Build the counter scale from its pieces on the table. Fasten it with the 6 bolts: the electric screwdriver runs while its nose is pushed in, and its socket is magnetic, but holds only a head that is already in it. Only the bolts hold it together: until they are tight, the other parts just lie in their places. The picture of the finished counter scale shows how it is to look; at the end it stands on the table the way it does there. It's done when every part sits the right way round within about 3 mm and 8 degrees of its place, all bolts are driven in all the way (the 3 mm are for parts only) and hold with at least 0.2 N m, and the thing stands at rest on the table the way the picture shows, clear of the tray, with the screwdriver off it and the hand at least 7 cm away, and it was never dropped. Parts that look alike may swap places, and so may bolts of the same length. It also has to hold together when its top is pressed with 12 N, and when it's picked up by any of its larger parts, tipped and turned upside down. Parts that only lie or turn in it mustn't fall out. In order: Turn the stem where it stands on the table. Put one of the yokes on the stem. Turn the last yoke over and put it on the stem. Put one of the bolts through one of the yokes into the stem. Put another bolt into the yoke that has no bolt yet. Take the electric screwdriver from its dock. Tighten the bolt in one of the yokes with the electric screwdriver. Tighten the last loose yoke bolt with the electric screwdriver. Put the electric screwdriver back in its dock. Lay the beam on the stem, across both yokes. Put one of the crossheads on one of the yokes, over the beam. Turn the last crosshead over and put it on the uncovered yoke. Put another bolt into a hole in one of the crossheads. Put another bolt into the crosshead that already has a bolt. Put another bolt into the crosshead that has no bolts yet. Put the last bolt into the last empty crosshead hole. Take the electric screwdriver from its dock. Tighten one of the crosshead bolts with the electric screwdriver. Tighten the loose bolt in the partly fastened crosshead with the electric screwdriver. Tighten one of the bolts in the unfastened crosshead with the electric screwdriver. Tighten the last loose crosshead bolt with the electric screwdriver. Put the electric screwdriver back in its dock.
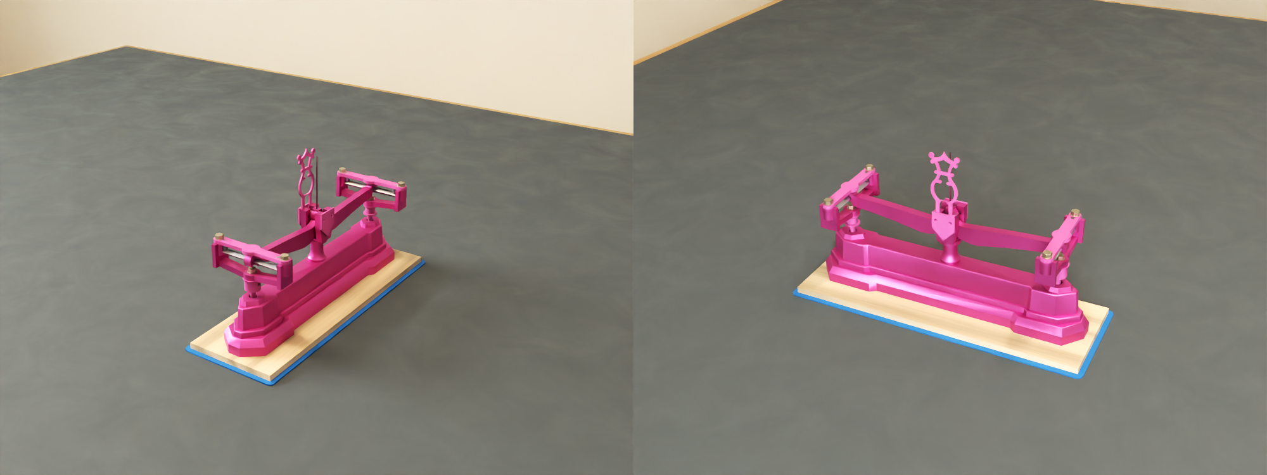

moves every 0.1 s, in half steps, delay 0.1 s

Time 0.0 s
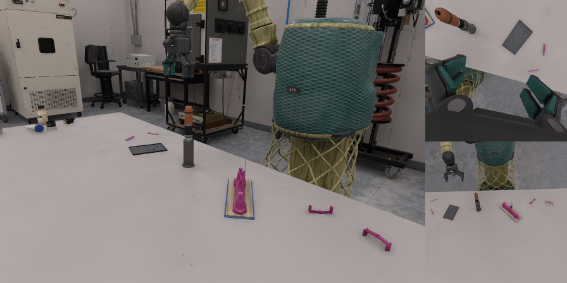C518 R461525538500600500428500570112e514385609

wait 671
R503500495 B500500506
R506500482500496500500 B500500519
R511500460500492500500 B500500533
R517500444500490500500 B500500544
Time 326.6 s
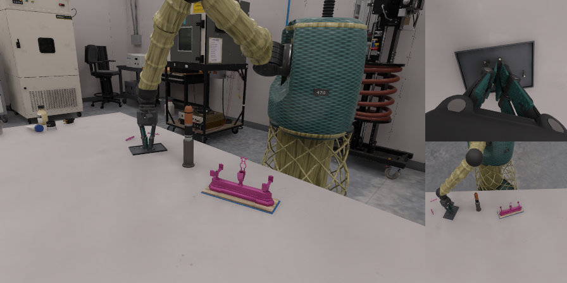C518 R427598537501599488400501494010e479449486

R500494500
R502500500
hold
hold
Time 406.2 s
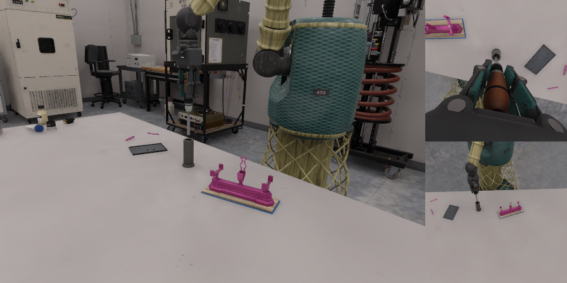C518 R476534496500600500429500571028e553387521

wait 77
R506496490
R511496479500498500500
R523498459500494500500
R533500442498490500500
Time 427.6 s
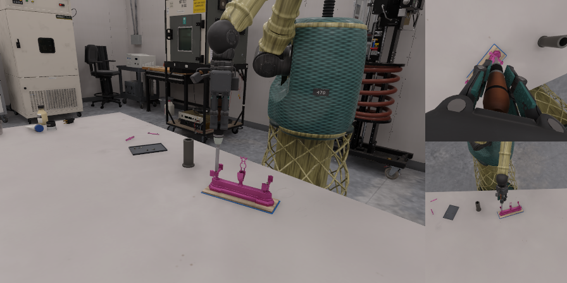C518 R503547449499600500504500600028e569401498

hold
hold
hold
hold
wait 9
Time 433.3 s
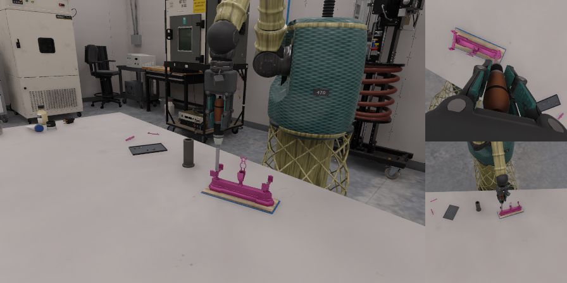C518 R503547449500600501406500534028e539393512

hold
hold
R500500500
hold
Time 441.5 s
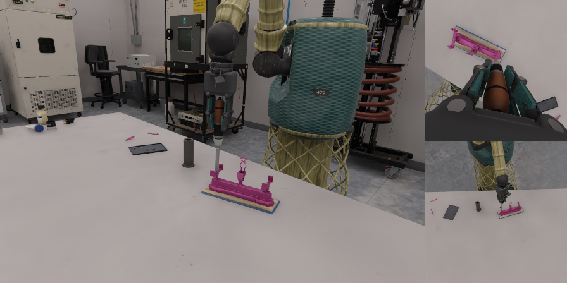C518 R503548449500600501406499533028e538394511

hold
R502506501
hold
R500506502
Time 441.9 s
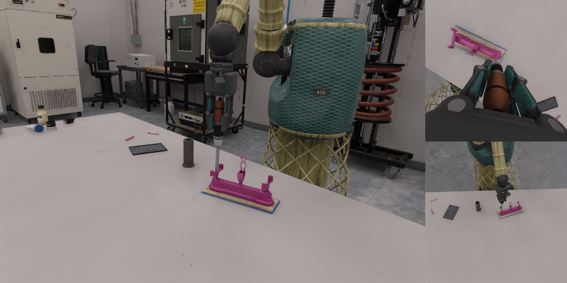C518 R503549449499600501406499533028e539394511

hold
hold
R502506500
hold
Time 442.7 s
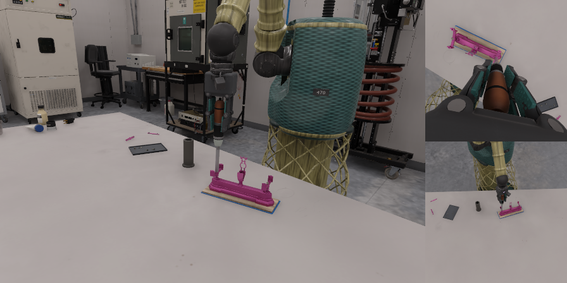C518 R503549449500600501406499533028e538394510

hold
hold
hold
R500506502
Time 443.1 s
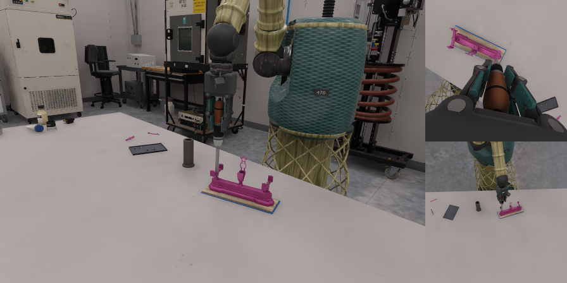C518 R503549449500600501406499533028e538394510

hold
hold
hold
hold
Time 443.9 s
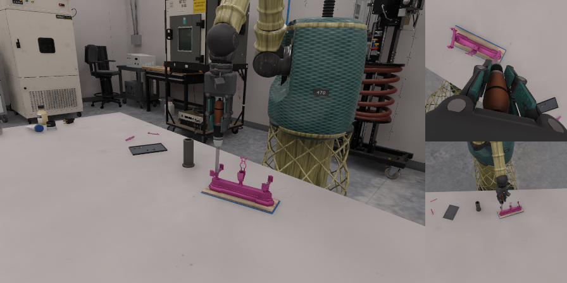C518 R503549449500600500406500533028e538394510

hold
hold
hold
hold
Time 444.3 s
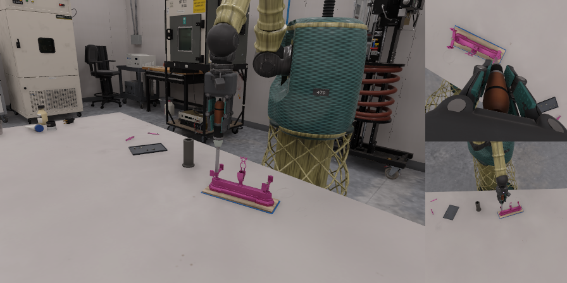C518 R503549449499600501406499533028e538394510

hold
hold
hold
hold
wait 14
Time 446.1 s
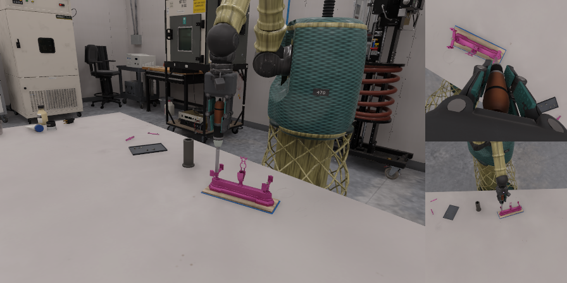C518 R503549449499600501406499533028e538394510

hold
hold
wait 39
R500504502
R500502502
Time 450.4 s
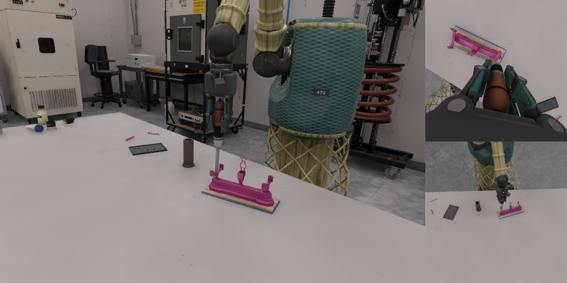C518 R503549449500600500406499533028e538394510

R500498500
R502494500
R502488500
R502482501
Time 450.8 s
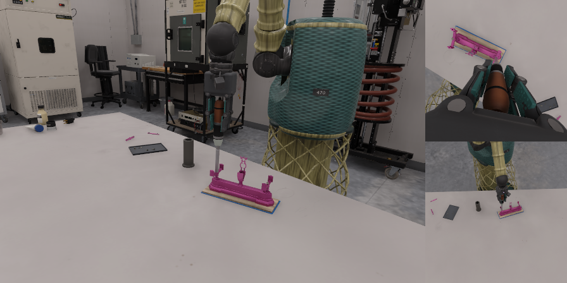C518 R503548449500600501406499533028e539394511

R505476497
R513474486498500500500
R525472469
R540472453499500502500
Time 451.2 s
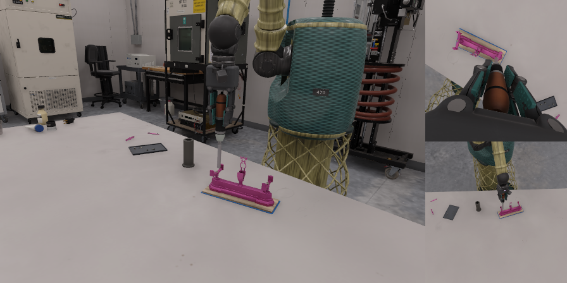C518 R506543446500600500406500533028e542392513

R552474446497500503500
R564476443
R572482451
R579492461
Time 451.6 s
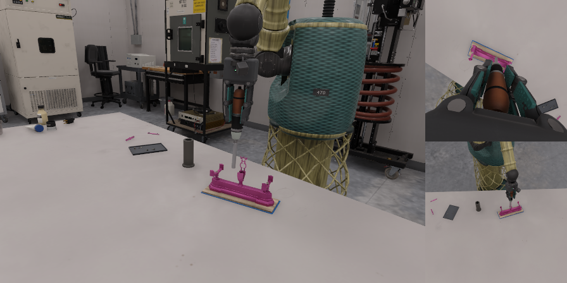C518 R519538434498600499406499533028e554393510

R582504473500498498500
R576514481501498498500
R559520489503500497500
R544522493
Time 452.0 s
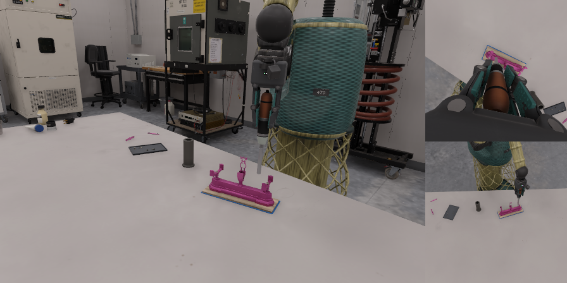C518 R535541430499600500405499532028e563395507

R524518498
R511512501
hold
R500500502
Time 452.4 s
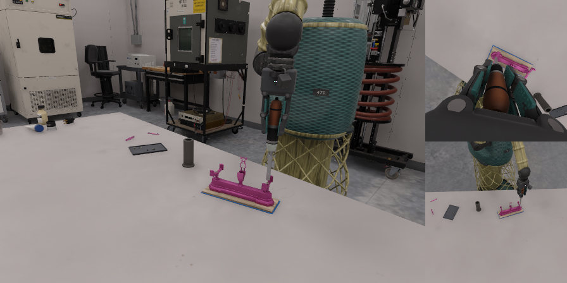C518 R539544429500600500405500532028e564396505

hold
hold
R500498500
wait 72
R500498502
R501502504
R501504506
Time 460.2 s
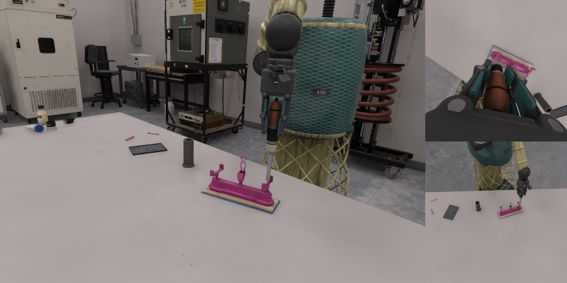C518 R539544429500600500405500532028e563396505

R504506507
R504506509
R501504506
R500502502
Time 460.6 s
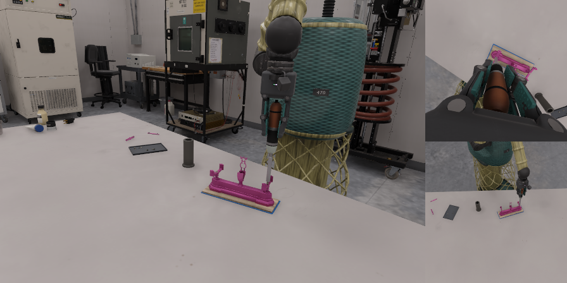C518 R539546431500600500405500532028e563396505

R500502500
R500502500
R502502500
R502502501500504500500
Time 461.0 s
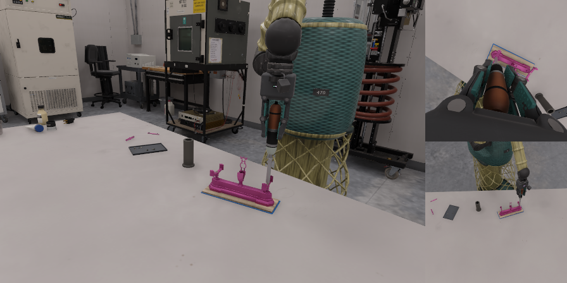C518 R539547431500600500405500532028e563397504

R500502502502516500500e519506495
R500500500502532500500
R501498498500548500500
R502498500500558500500e528506495
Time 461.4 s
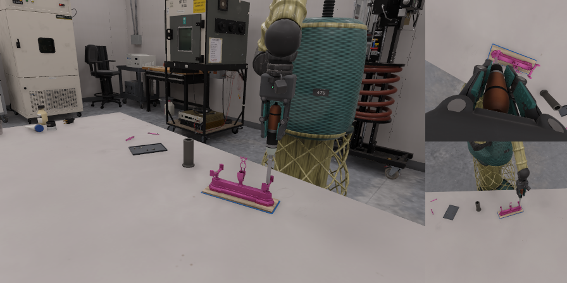C518 R539547431500600501413500549028e569398503

R500498500500564500500e502500500
R498498500500568500500e496500501
R500498500500568500500e504500501
R502498500500566500500e506500499
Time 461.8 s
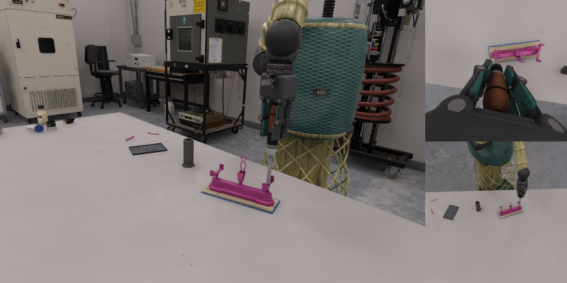C518 R539547431501600501447500585028e570398503

R502498500498560500500e498498500
R500498500498550500500e493498504
R500498500500536500500
R500500500500522500500
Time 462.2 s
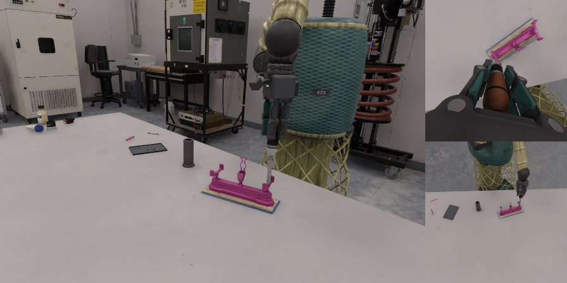C518 R539547431500600500486500599028e571398503

hold
hold
R500500502
hold
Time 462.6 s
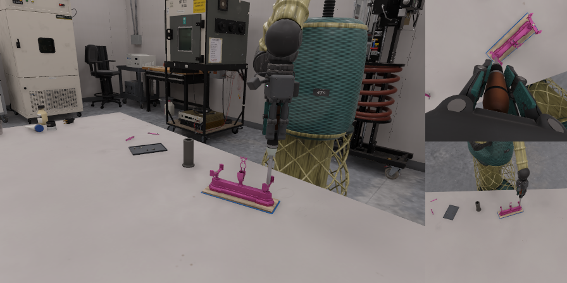C518 R539547431500600500493500600028e572399503

hold
hold
hold
hold
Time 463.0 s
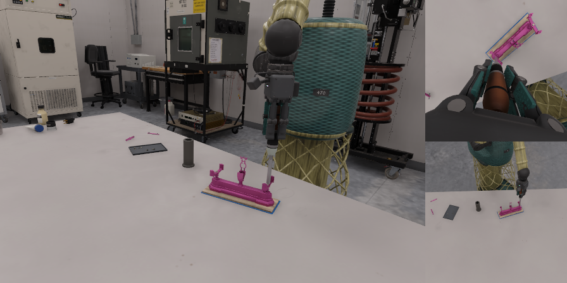C518 R540547431500600500493500600028e572399503

hold
hold
hold
hold
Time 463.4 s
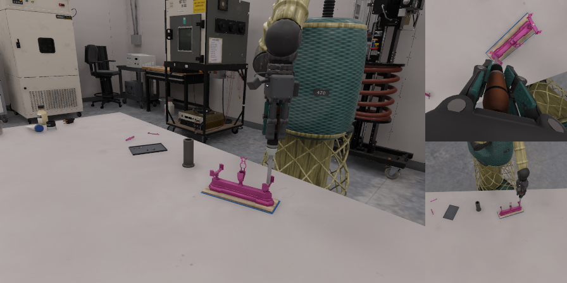C518 R540547431500600500493500600028e572399503

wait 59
R500498500
R500496500
R498496500
hold
R499498502
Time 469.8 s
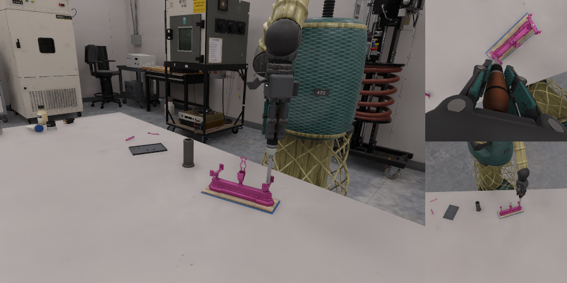C518 R539547431500600500493500600028e572398503

hold
R500500500
hold
R502500500
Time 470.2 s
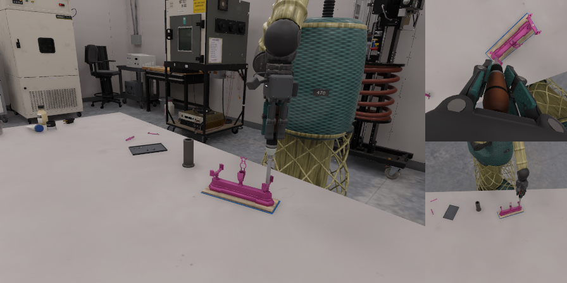C518 R539547431500600500493500600028e571399503

hold
hold
hold
hold
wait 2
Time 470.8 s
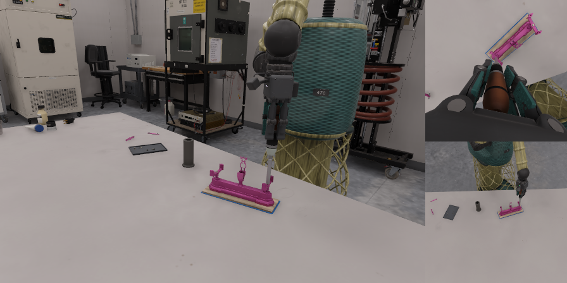C518 R539548431500600500493500600028e572399503

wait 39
R500502500
R500504500
hold
R500506500
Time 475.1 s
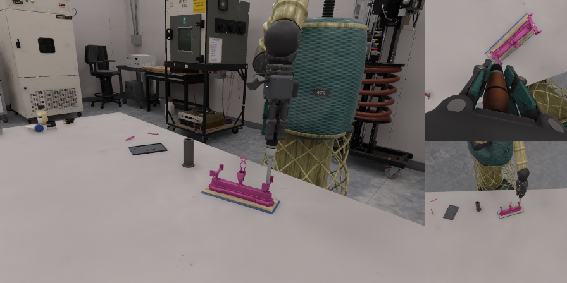C518 R539548431500600500493500600028e571399502

hold
R500508500
hold
hold
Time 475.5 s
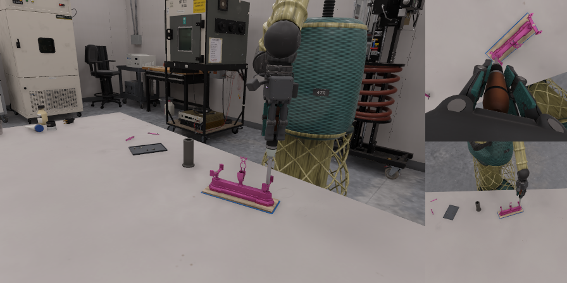C518 R539548431500600500493500600028e571399502

hold
hold
hold
R500506502
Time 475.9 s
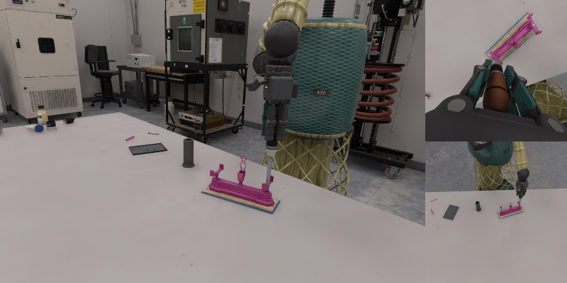C518 R539548431500600500492500600028e571399502

hold
hold
R500506500
hold
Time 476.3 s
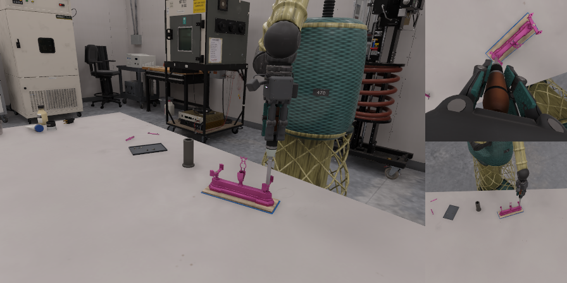C518 R539548431500600500492500600028e571399502

R500506500
hold
hold
R500506500
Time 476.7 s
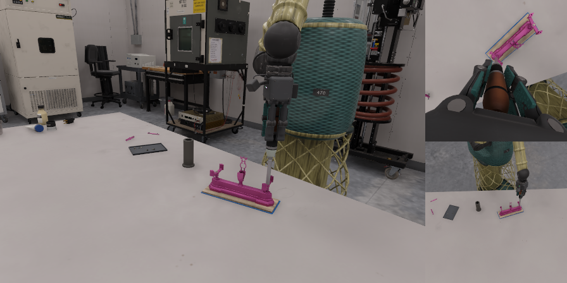C518 R539549431501600500492500600028e571399502

hold
hold
hold
hold
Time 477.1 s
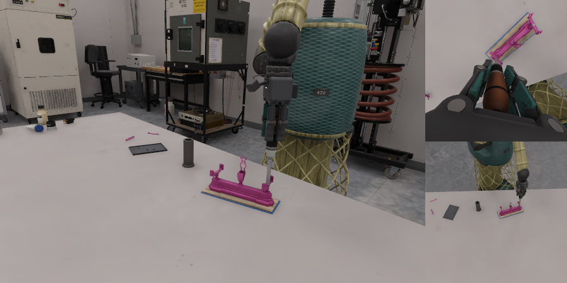C518 R539549431501600500492500600028e571399502

R500506500
hold
R500506500
R502506500
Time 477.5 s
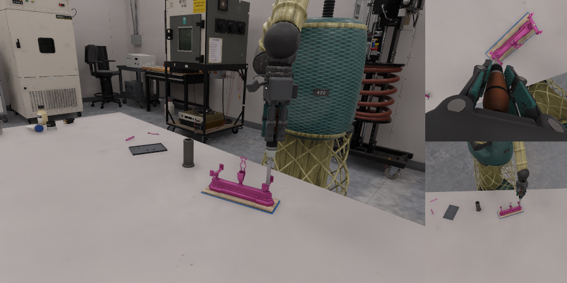C518 R539549431501600500492500600028e571399501

hold
R500506500
hold
hold
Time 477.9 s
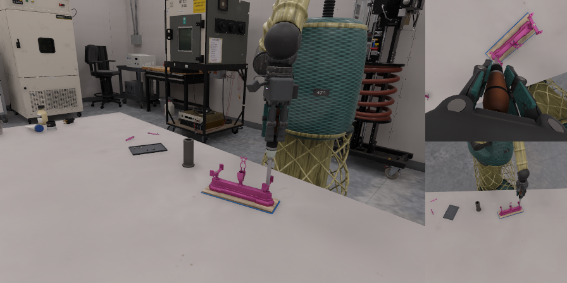C518 R539549431500600500492500600028e571399501

R500506500
hold
hold
R500508502
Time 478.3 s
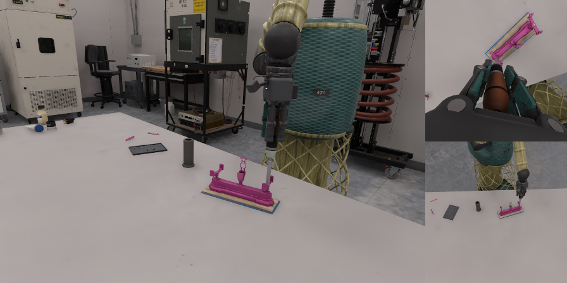C518 R539549431500600500492500600028e571399501

hold
R500506500
hold
hold
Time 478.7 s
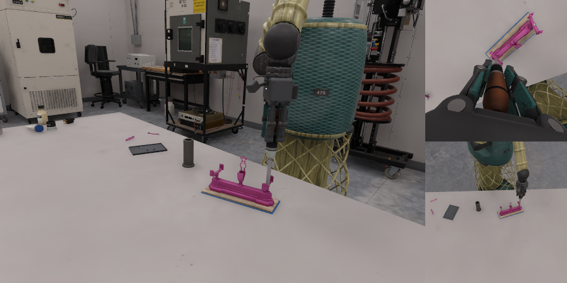C518 R539549431500600500492500600028e571399501

hold
hold
hold
hold
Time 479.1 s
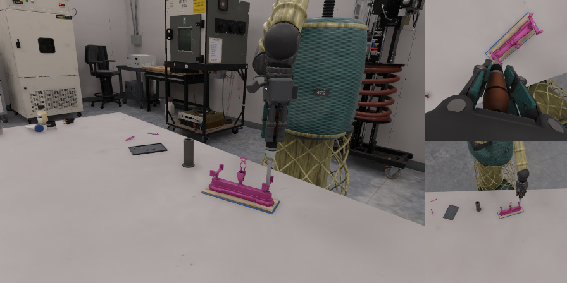C518 R539549431501600500492500600028e571399501

hold
hold
hold
hold
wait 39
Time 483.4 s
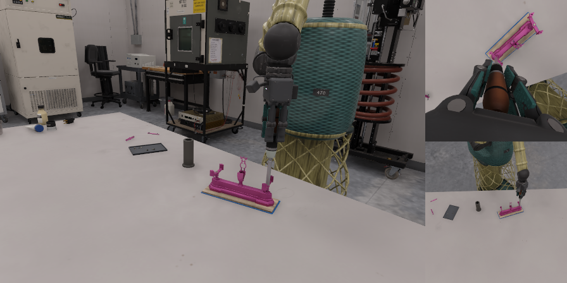C518 R539549431501600500493500600028e571399501

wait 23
R500504500
R500502500
R500498500
R500492500
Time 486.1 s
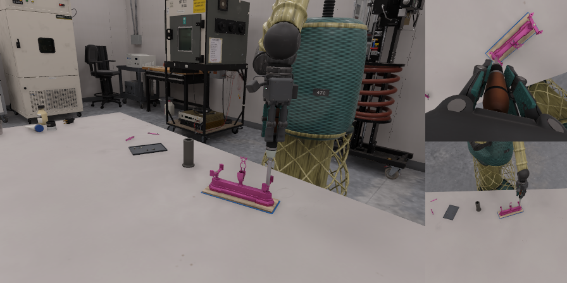C518 R539549431501600500493500600028e571399502

R500486500
R497478505500502500500
R492476518500504498500
R484476533501504496500
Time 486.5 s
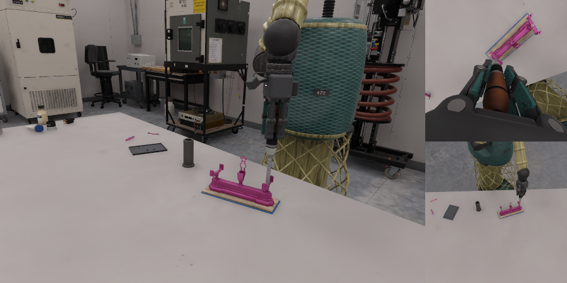C518 R539546432501600500494500600028e571397505

R470478551503508495500
R459480566503512495500
R453482574503516495500
R444484574503518497500
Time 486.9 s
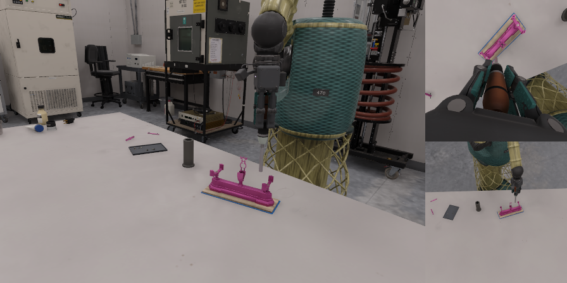C518 R531542444505600501501499600028e564391513

R436488572504520501500
R431488571503522503500
R431486569501524504500
R428486568501526504500
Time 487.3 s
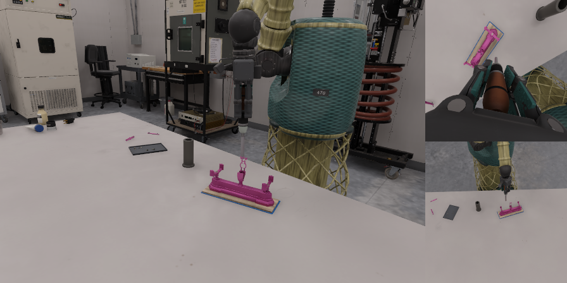C518 R517539459505600501517498599028e559388520

R426486566501526506500
R425486564501526506500
R427484562501524504500
R427484562500524502500
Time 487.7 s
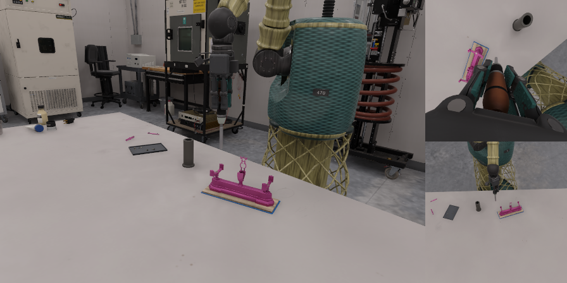C518 R500536474503600501536498593028e555385526

R430486565500522502500
R432488567501522504500
R436490564501520504500
R441494554503516503500
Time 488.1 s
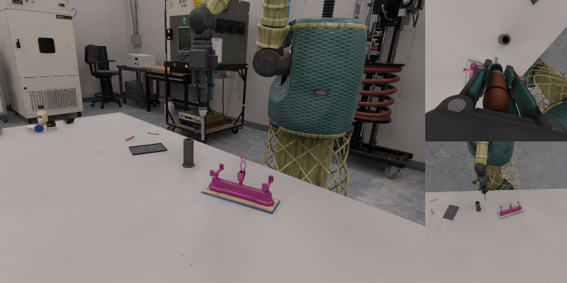C518 R485534488502600500551499586028e548384530

R455502540502512501500e472500505
R470506526500508502500
R483506515
R495504505500502502500
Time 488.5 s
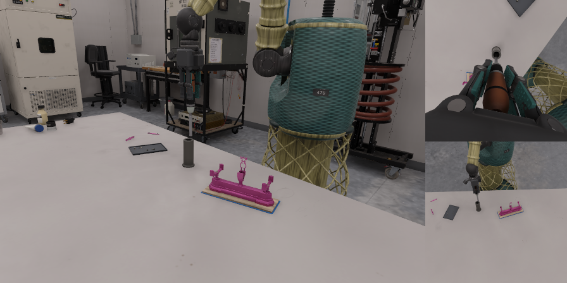C518 R476535496501600500558499581028e543384531

R502502500
R502500500
hold
hold
